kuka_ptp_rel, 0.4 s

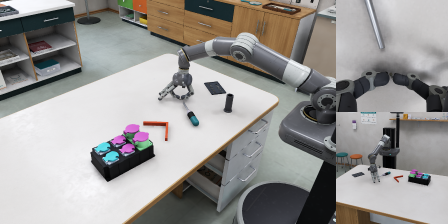R joints -21 64 -32 63 18 70 -74, 779 77 13, 5 6 -100, 75 66 8, 5, tips 0 -17 157, 30 118 162, 0 11 159, -30 116 165. Torso joints 679. Base. Camera -129 1197 915, 55 -61 -57, -74 -67 1

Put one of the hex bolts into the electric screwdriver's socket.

PTP_REL {A1 1.48, A2 0.13, A3 0.44, A4 -2.42, A5 -1.18, A6 3.36, A7 -1.05}
GRIP(5.9)
SET_thumb({thumb_x 0.0, thumb_y 0.3, thumb_z 1.3})
SET_index({index_x 0.0, index_y 11.1, index_z -8.8})
SET_middle({middle_x 0.0, middle_y 2.9, middle_z 1.5})
SET_ring({ring_x 0.0, ring_y 2.2, ring_z -1.0})
